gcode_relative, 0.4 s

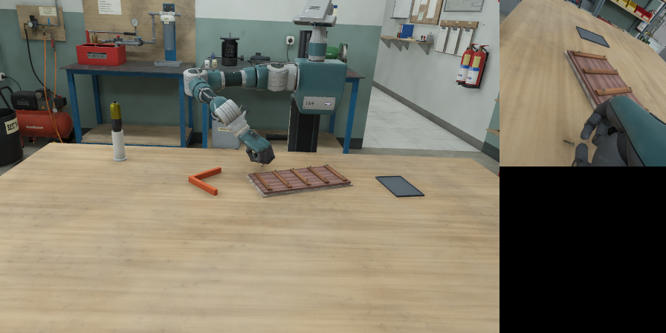R 428 -232 14, -12 12 -99, 43 90 6, 0, tips 18 36 106, 18 58 108, 6 44 74, -10 41 66, -22 39 59. Base. Camera 1684 -306 527, -92 2 -38, 1 100 4

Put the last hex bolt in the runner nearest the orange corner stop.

G91 G1 X-5.5 Y1.9 Z-3.8 A-0.2 B-0.3 C-0.9 S0.0
